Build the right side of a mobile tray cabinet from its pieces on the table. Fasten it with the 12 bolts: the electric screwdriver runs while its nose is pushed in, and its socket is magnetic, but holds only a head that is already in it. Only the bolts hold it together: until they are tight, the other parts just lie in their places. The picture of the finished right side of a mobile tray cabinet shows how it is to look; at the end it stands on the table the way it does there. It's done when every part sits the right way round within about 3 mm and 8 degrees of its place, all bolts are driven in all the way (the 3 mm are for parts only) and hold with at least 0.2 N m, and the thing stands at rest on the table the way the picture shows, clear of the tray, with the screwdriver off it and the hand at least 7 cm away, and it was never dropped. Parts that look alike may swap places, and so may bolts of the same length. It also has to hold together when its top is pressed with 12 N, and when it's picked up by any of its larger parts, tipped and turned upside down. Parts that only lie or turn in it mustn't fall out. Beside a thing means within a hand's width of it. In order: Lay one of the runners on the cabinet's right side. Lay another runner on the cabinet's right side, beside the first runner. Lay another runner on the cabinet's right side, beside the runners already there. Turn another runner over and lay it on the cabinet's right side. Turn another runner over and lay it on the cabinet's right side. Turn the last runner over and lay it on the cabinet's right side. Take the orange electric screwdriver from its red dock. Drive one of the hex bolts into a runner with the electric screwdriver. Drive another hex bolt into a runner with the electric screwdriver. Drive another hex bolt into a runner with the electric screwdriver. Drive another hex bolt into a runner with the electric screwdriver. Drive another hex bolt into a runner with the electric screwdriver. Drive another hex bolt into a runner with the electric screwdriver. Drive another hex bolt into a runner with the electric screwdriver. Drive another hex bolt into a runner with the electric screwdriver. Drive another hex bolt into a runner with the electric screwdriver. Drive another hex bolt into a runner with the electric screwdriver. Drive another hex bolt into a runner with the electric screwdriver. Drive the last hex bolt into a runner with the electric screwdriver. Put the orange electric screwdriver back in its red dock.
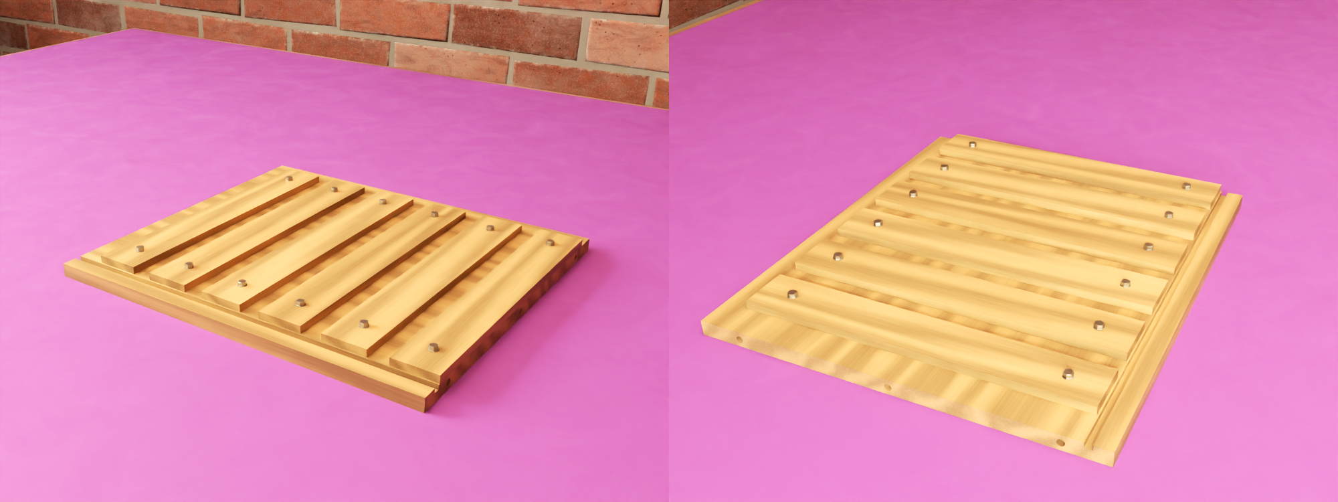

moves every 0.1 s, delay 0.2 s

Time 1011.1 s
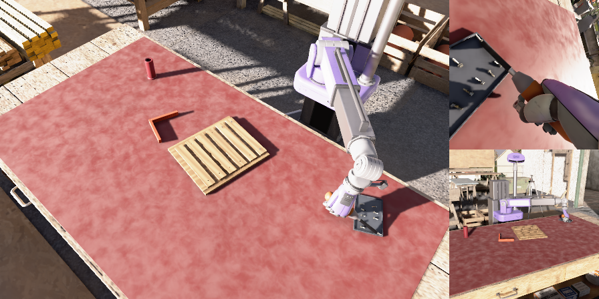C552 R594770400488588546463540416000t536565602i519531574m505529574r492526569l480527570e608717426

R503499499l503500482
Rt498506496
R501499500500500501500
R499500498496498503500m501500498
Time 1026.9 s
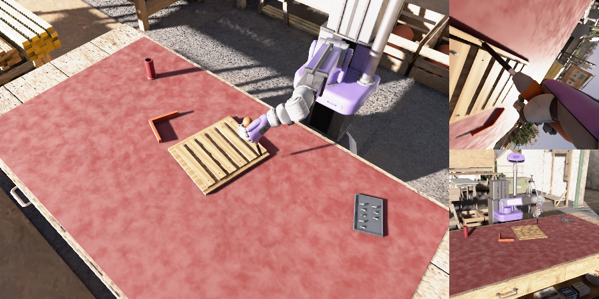C552 R511736462426534558456541420000t536565602i519531573m505529574r491526569l480527570e568710477

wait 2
Rr500503483l504501483
Rm501500498
hold
Rl503500483
hold
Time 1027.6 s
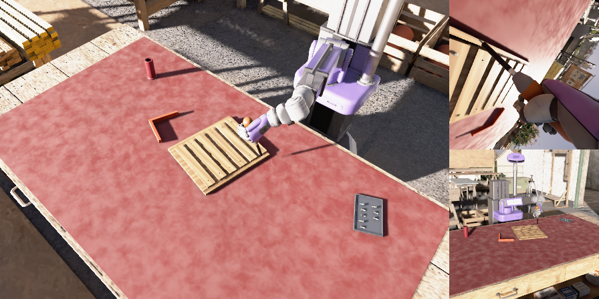C552 R511736462426534558456541420000t536565602i519531573m506529574r492526569l480527570e568710477

R498499502
R496499503l503500483
R490499506
R484499509499500500500
R481499510l502500483
R483500510
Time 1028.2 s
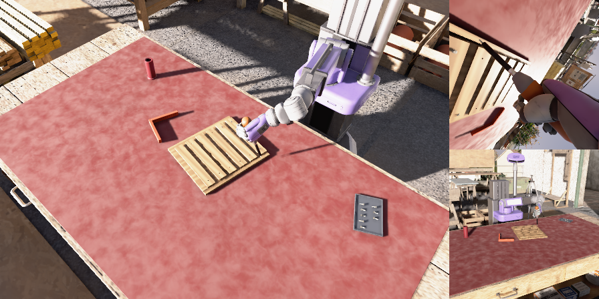C552 R508736463426534558456541420000t536565602i519531573m506529574r492526569l480527570e565710478

R488500506
R492500504l503500483
R495500502
R497501502m499500499
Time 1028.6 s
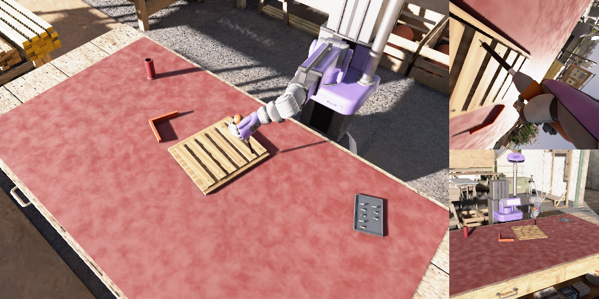C552 R502736466426533558456541420000t536565602i519531573m506529574r492526569l480527570e561711480

hold
R499500501
R500500501
R500500501
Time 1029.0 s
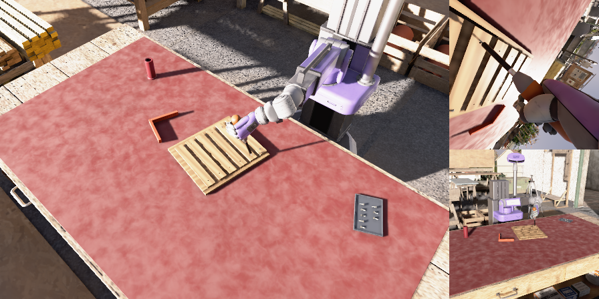C552 R501737466426533558456541420000t536565602i519531573m505529574r492526569l480527570e560711481

hold
Rm501500498
hold
R500499501
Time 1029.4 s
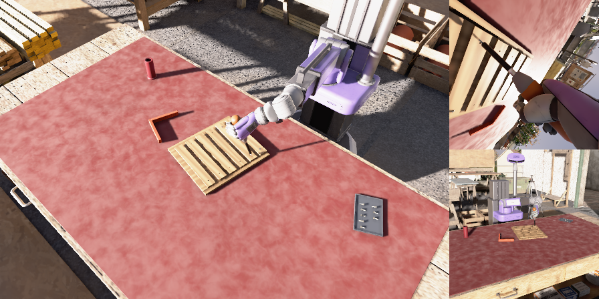C552 R501737466426534558456541420000t536565602i519531573m505529574r492526569l480527570e560711481

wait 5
R499499502
hold
R498499502
hold
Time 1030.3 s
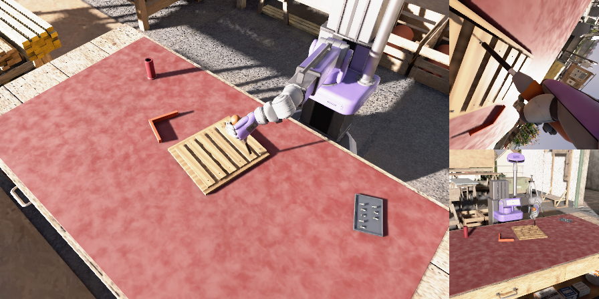C552 R501738466426534558456541420000t536565602i519531573m506529574r492526569l480527570e560711481

R498498501
R498498501l504500483
R498499501m499500498
R500498502500500501500
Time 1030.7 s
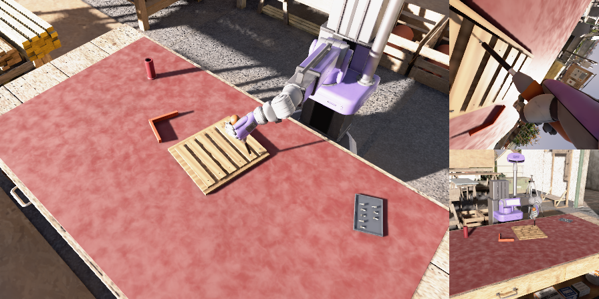C552 R500738466426534558456541420000t536565602i519531573m506529574r492526569l480527570e559711481

R504496502499500504500l503500483
R510495502499500508500i502499488
R516494502498500512500
R520493503498500515500
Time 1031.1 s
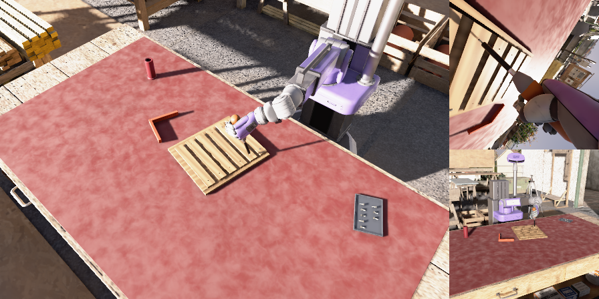C552 R500737467425531558455539420000t536565602i519531573m505529574r492526569l480527570e560712481

R521493503498500516500t497506497m501500498
R519495503498500514500i501499488
R515499502499500510500
R509501502499500506500
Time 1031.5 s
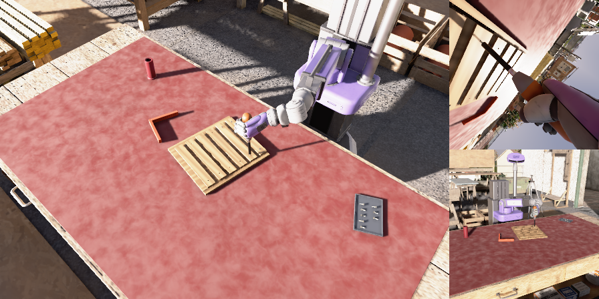C552 R509734468419515557448526419000t536565602i519531574m506529574r492526569l480527570e573720484

R505502501l502500483
hold
R501501499
R501500498
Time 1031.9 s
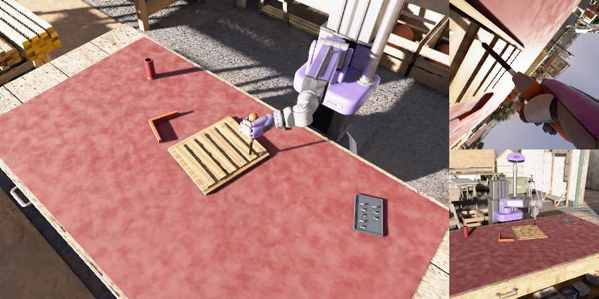C552 R511734468418511557447522418000t536565602i519531574m506529574r492526569l480527569e576722485

Rl503500483
R500500500r501503483
R499500503t498505497i500499487
R499500504
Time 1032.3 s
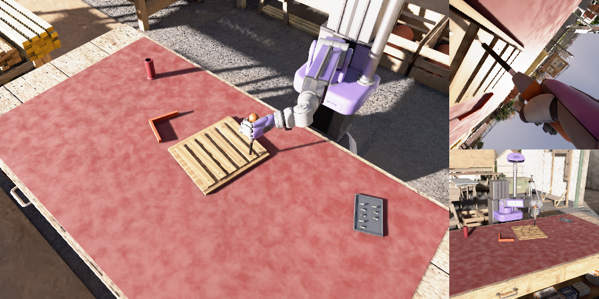C552 R511734467418511557447523419000t536565602i519531574m506529574r492526569l479527569e576722484

R500499504
R501499502m499499498
R502499499
R502499498r500503483
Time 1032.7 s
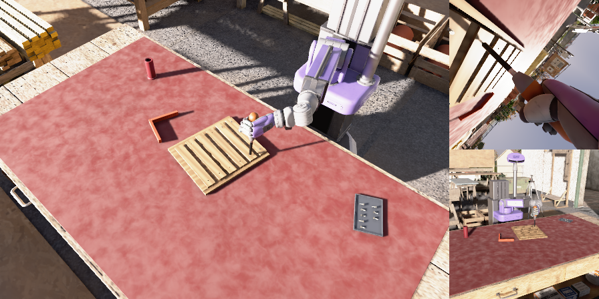C552 R511734468418511557446522418000t536565602i519531574m506529574r492526569l480527569e576722485

Rm500500498l503500483
hold
R499500500i501500487
R497499500r499503483
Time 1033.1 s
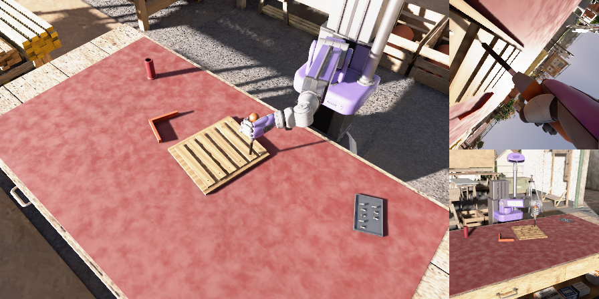C552 R512734468418510557446522419000t536565602i519531574m505529574r492526569l480527569e576722485

R497499501m501500498
hold
R501500502
hold
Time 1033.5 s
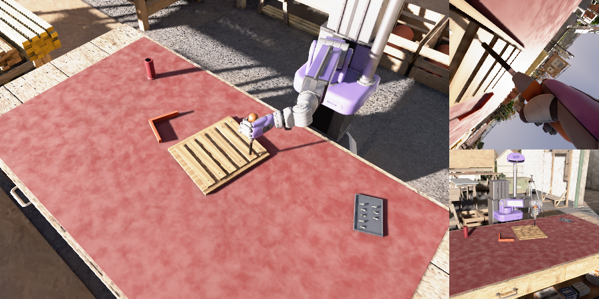C552 R511734468418511557447523419000t536565602i519532573m506529574r491526569l480527569e575722484

R501499501
hold
Ri502499487l504500483
Rm500500498
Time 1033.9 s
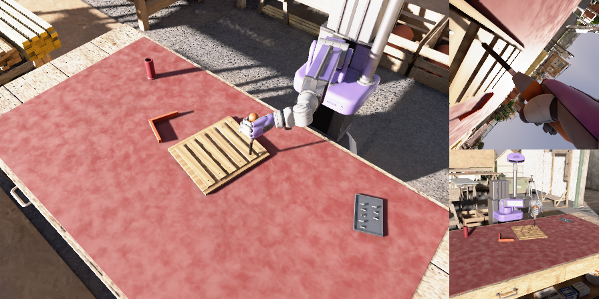C552 R511734468418511557447523419000t536565602i519532573m506529574r491526569l480527569e576722485

Rr500503483
hold
Rl503500483
hold
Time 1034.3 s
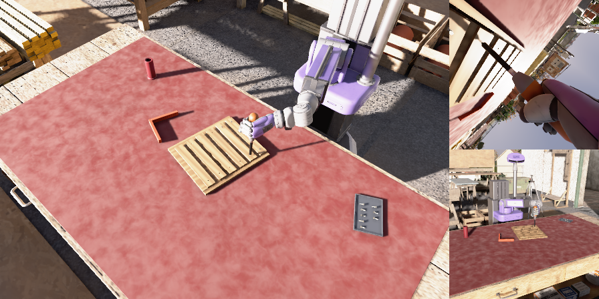C552 R511734468418511557447523419000t536565602i519531573m506529574r492526569l480527570e576722485

R500500501
R500502501
Ri501499487
R500502501
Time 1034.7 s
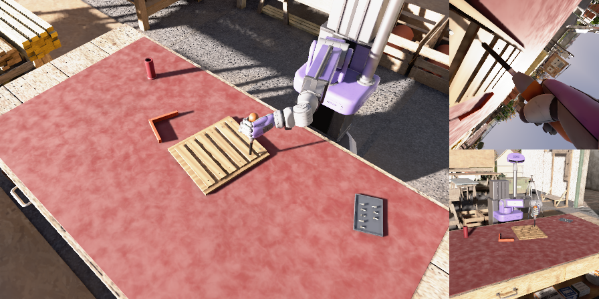C552 R511734468418511557447523419000t536565602i519531574m506529574r492526569l480527569e576722485

R499502501m499500498l503500483
R499502501
hold
R500502501
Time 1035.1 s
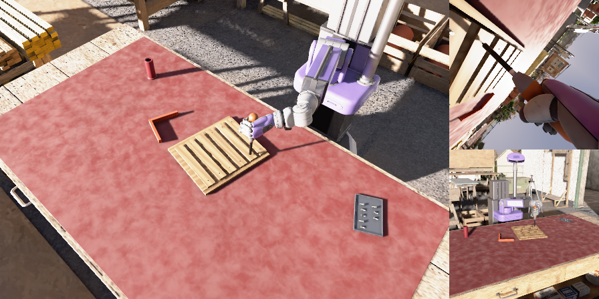C552 R511735468418512557447522419000t536565602i519531573m505529574r492526569l480527569e576723485

hold
Rm501500498
hold
hold
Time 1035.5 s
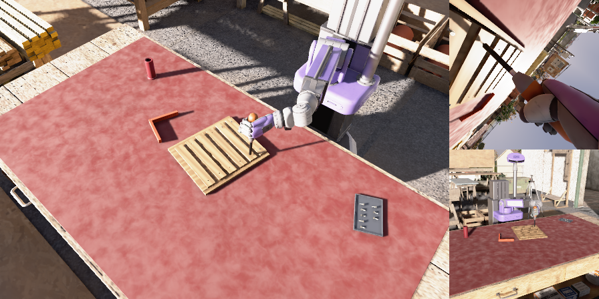C552 R511735468418512557447522418000t536565602i519531573m505529574r492526569l480527569e575723485

hold
Ri500499487
hold
Rm500501498
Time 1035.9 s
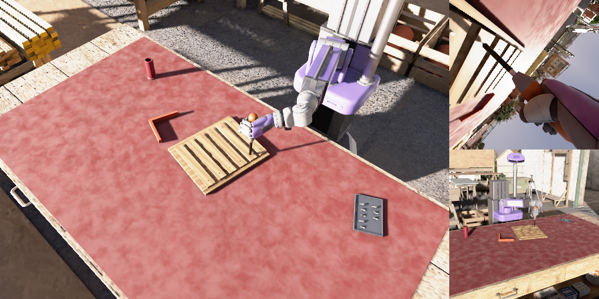C552 R511735468418512557447522418000t536565602i519531573m506529574r492526569l480527569e575723485

hold
hold
Rr501503483
Rm500500498
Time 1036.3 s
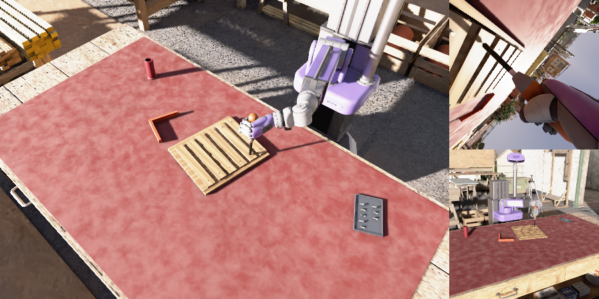C552 R511735468418512557447522418000t536565602i519532573m506529574r492526569l480527569e575723485

Ri501499488
hold
Rl502500483
R500502500r500503483
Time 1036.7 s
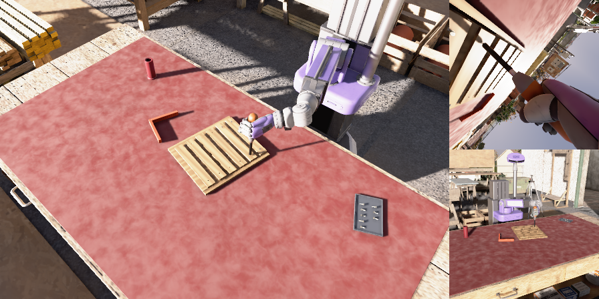C552 R511735468418512557447522418000t536565602i519532574m506529574r492526569l480527569e575723485

hold
R500502501m500499498l503500483
R500502501
hold
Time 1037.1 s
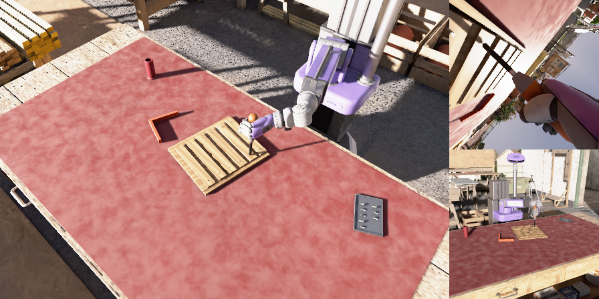C552 R511735468418512557447523418000t536565602i519532574m505529574r492526569l479527569e575723485

Ri502499487
hold
R500502500
hold
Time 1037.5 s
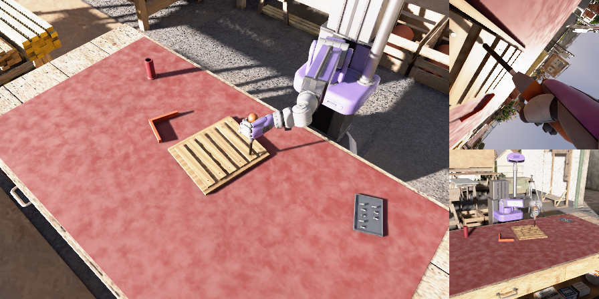C552 R511735468418512557447522418000t536565602i519531574m505529574r492526569l480527569e575723485

Rr499503483
hold
hold
Rl504500483
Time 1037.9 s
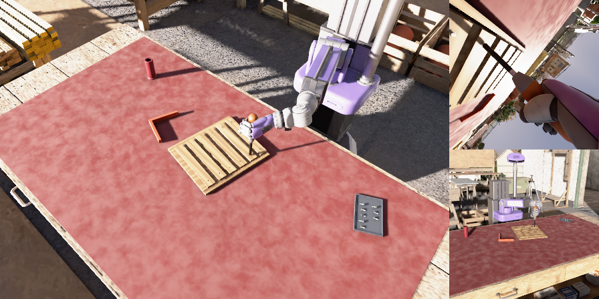C552 R511736468418512557447523418000t536565602i519531574m505529574r491526569l480527569e575723485

R500502501i501499487
Rr500503483
hold
Rl503500483
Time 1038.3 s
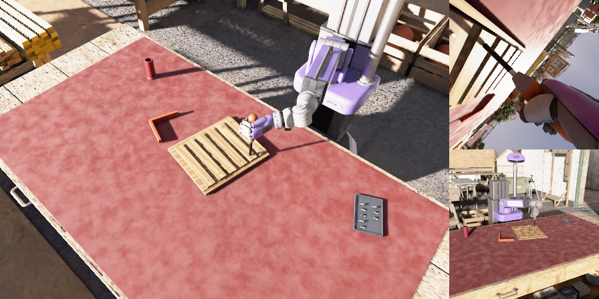C552 R511736468418512557447522418000t536565602i519531574m505529574r491526569l480527569e575723485

Rm500500498
R500502500
hold
hold
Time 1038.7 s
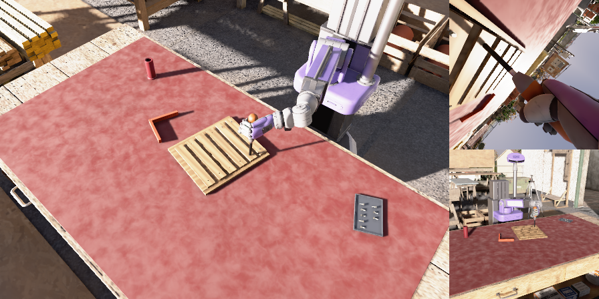C552 R511736468418512557447522418000t536565602i519531574m505529574r491526569l480527569e575723485

hold
hold
Rt498504496
hold
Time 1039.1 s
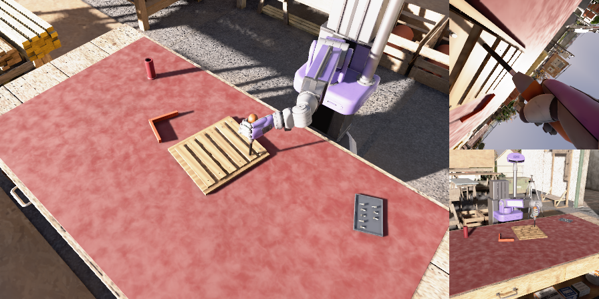C552 R511736468418512557447523418000t536565602i519531574m505529574r491526569l480527569e575723485

Rt498504497r501503483
hold
hold
Ri500499487
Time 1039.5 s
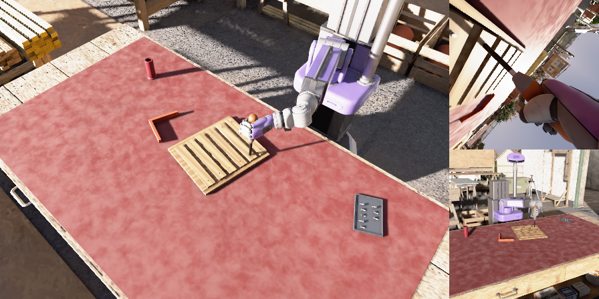C552 R511736468418512557447522418000t536566600i519531574m505529574r492526569l480527569e575724485

hold
Rt498504499
hold
R500502501r500503483
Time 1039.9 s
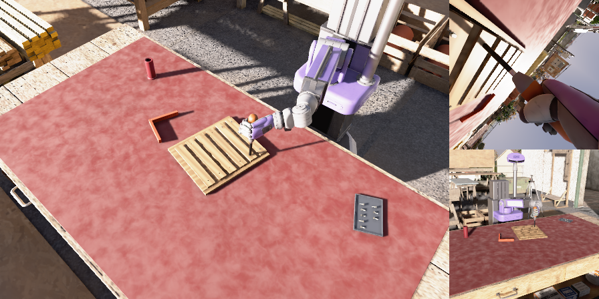C552 R511736468418512557447522418000t536565601i519531574m505529574r492526569l480527569e575724485

Ri501499487
Rm501500498
R500502500l503500483
hold
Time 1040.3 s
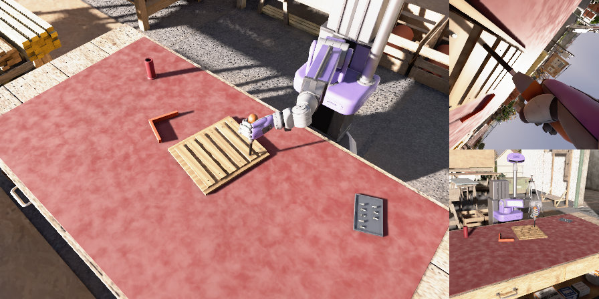C552 R511736468418512557447522418000t536565602i519531574m506529574r492526569l480527569e575724485

hold
hold
Rt498505497
hold
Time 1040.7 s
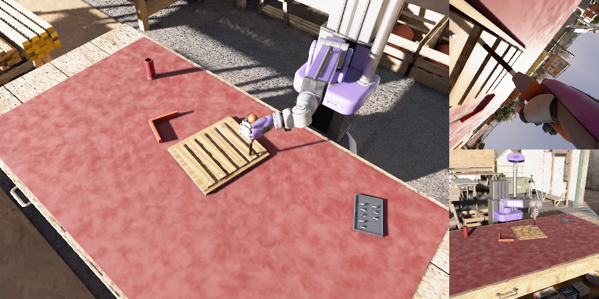C552 R511736468418512557447522418000t536565602i519531574m506529574r492526569l479527569e575724485

Rm500501498
hold
hold
hold
Rm499500498
Rr499503482
Ri502499487
hold
hold
hold
Ri501499487m501499498r500503483
hold
hold
hold
Rt498506497
Rr501503482
hold
hold
Rm500500498
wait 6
Rr500503483
hold
hold
Rm499500498
Rt498506496
hold
hold
hold
Ri500499487m501501498
hold
hold
hold
hold
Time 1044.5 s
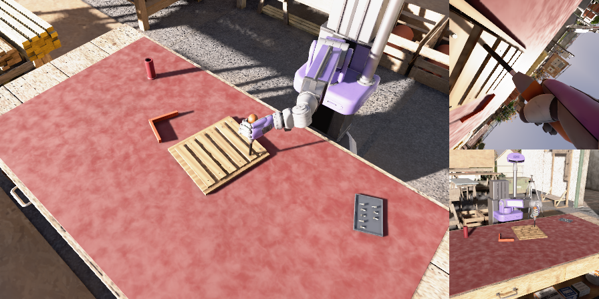C552 R511736468418512557447523418000t536565602i519531574m506529574r491526569l479527569e575724485

Rt498505497i501499487m500500498
hold
Rr499503482
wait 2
Rm500499498
R499500500500500499500
R498498499500500497500r500503483
R492500499500500492500
R484504500499500486500
R479508501498500482500
R478510502498500480500
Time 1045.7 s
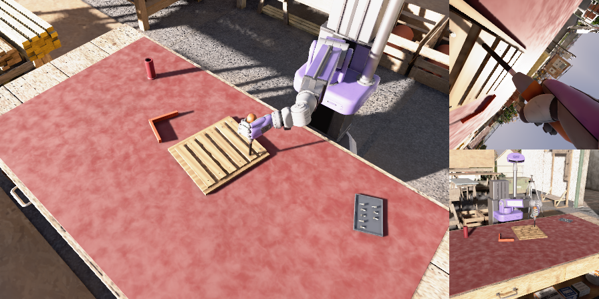C552 R509736468419517557448526419000t536565602i519531574m505529574r491526569l479527569e571720484

R480511502497500480500r501503483
R481511502497500481500m500500497
R485509502498500484500i502499486
R489505501498500488500
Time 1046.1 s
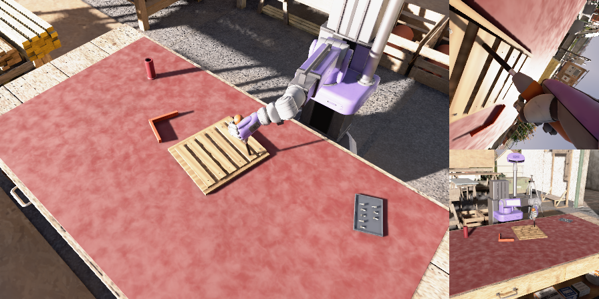C552 R501740468426536557455536418000t536565602i519531574m505529574r492526569l479527569e561714484

R494500500498500492500
R497494500498500495500
R501490498l504501483
R505488497499499499500t497505498
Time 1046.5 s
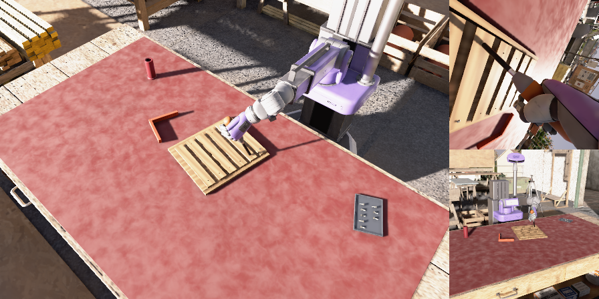C552 R497744469432548556462542418000t536565602i519531574m505529574r492526569l480527569e552711484

R515488489500497500500i501500486r500503482
R525487481500494500500m500500498l503500483
R534488472501491500500
R538489467501490501500r499503482
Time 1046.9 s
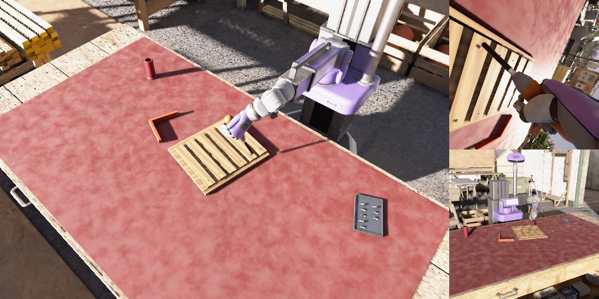C552 R499740466432549555464542417000t536565602i519531574m505529574r492526569l480527570e553707482

R542492464501489501500
R544494465501489501500l503500483
R545495467501489501500i500499486
R543494468501489501500t498505496
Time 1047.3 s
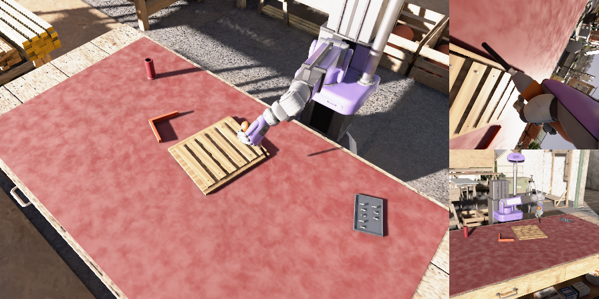C552 R513737453425547546474544414000t536565602i519532573m505529574r492526569l480527569e566705476

R543495469500489501500
R544496470500489500500
R545496471500490500500l502500483
R546496470501490501500
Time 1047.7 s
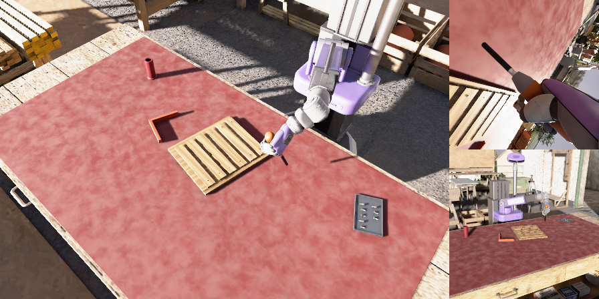C552 R531735440418544535486545412000t536566601i519531573m505529574r491526569l480527569e581704469

R546497469501489501500
R546498468501489501500l503500483
R544498469500490501500t498504498i501499486
R544498469500490501500
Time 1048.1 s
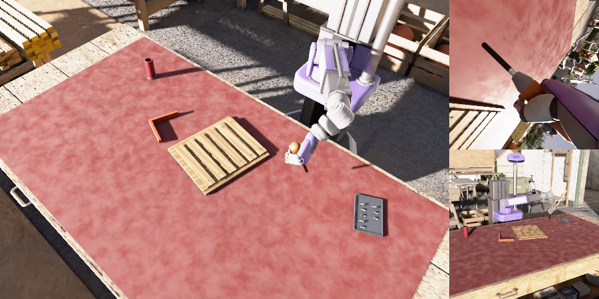C552 R551734425412542522500546411000t536566601i519531573m505529574r491526569l479527569e599704461

R545498469500489501500
R546498469500489501500
R546498468500489501500r500503483
R545500468501490500500
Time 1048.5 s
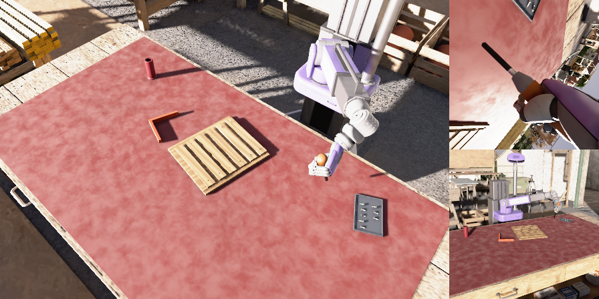C552 R567734414409539512509547412000t536566601i519531573m505529574r491526569l480527569e610704456

R545501469501490500500
R546502470500490501500
R546503471500489501500
R544503472500489501500l504501483
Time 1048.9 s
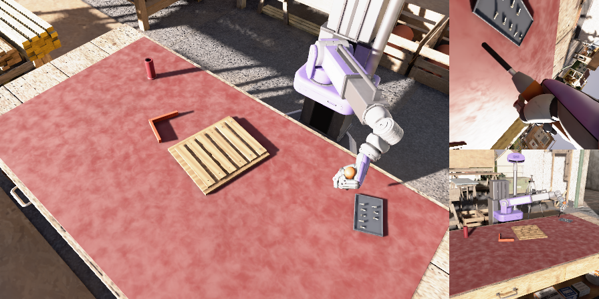C552 R585734401407537499520549415000t536566601i519531573m505529574r492526569l480527569e623705448

R544502471500489501500
R545501470500490501500i501499487
R544503472500490501500m501501498l503500483
R540506476500491501500
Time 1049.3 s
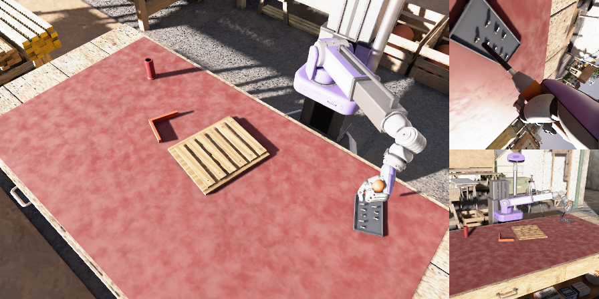C552 R603736388407535486531550419000t536566601i519531573m505529574r492526569l480527569e637707441

R531508483500493500500
R520508490500495500500m500500498
R509505496l503500483
hold
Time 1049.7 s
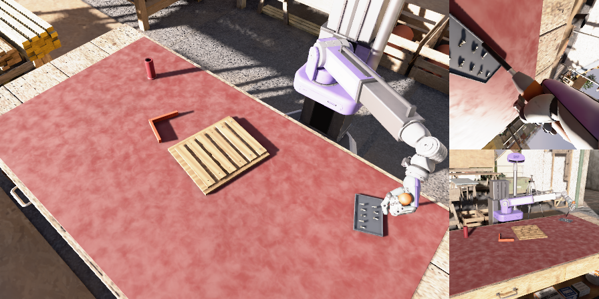C552 R619738378409533476538551423000t536566601i519531573m506529574r492526569l480527569e648709434

hold
hold
hold
Rm499500498
R500498502501500499500
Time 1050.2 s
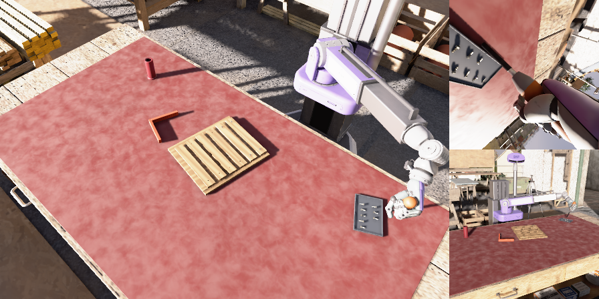C552 R622740377409532474540551424000t536566601i519531573m506529574r492526569l480527569e650711434

Rl502500483
Rm500499498
Rr500503482
Rl503500483
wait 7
Rm501500498
hold
Rt497504498
hold
Rl503500483
R499497502499500500500m500500498
R499496503497500502500
R498495506495500504500
